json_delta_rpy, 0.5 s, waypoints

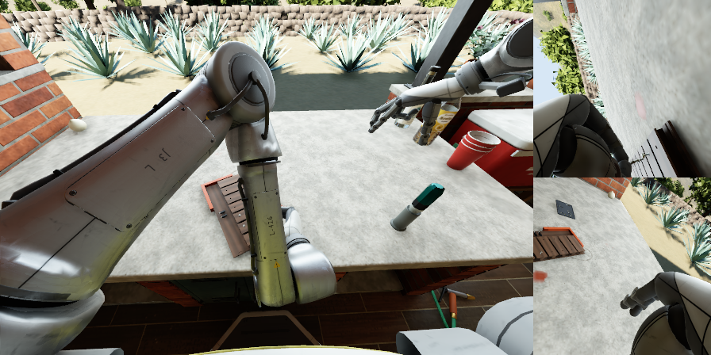R 539 -379 280, 0 0 -100, 64 77 0, 104, tips 9 -10 133, 26 112 135, 7 112 136, -11 43 71. L 418 -20 66, 53 71 -47, -79 62 5, 0, tips 19 -45 122, 20 -56 123, 7 -47 76, -11 -44 68. Base. Camera 134 -7 547, 69 -3 -72, -4 -100 0

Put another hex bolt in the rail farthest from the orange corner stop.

{"right": {"position": {"x": 0.3, "y": 0.1, "z": 0.2}, "rotation": {"roll": -0.1, "pitch": 0.0, "yaw": 0.0}, "thumb": {"thumb_x": 0.4, "thumb_y": 0.0, "thumb_z": 0.6}, "index": {"index_x": 0.2, "index_y": 0.1, "index_z": -0.4}, "middle": {"middle_x": 0.0, "middle_y": 0.1, "middle_z": 0.0}, "ring": {"ring_x": 0.0, "ring_y": -0.3, "ring_z": -0.8}}, "left": {"position": {"x": -2.3, "y": -6.0, "z": -18.6}, "rotation": {"roll": -1.0, "pitch": -1.4, "yaw": -1.5}, "thumb": {"thumb_x": -1.1, "thumb_y": -1.8, "thumb_z": -0.8}, "index": {"index_x": 0.0, "index_y": 0.0, "index_z": 1.0}, "middle": {"middle_x": -0.1, "middle_y": -0.2, "middle_z": -0.6}, "ring": {"ring_x": 0.0, "ring_y": 0.0, "ring_z": 0.1}}}
